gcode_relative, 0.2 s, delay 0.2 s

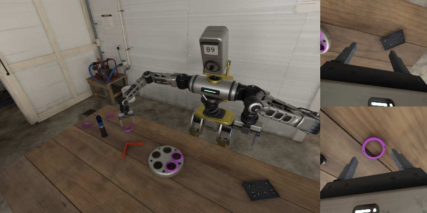R 340 -571 57, 0 0 -100, -84 54 0, 88. L 329 250 261, 0 0 -100, 0 100 0, 86. Base. Camera 1012 260 854, -68 -50 -54, -55 83 -7

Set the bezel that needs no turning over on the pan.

T1 G91 G1 X-0.4 Y-0.3 Z-16.0 A0.0 B0.0 C-0.3 S95.1
